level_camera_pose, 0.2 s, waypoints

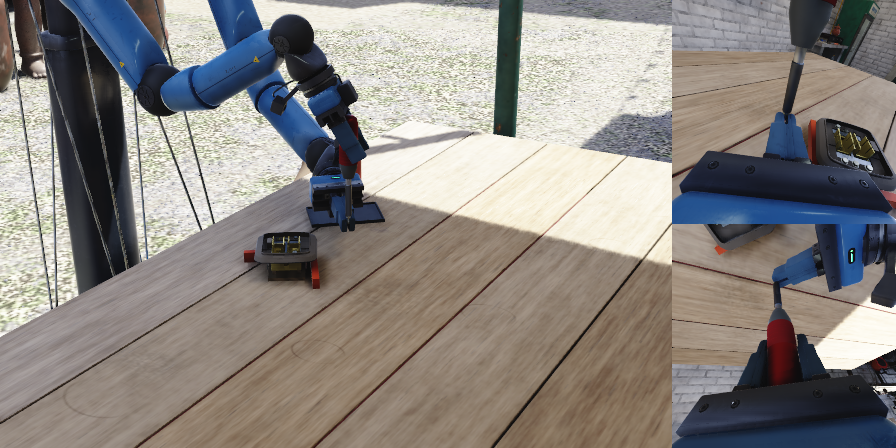R 27 522 1545, 48 87 -7, 12 1 99, 38. L 6 662 1557, 19 22 -95, -98 -1 -20, 3. Base. Camera 740, -1 39 92, 100 2 0
R507630636548587493512501599038 L502665639519522405402499480003 B500500500

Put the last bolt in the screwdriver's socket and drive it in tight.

R507630636547587486528501596028 L501665639519522404402500480000
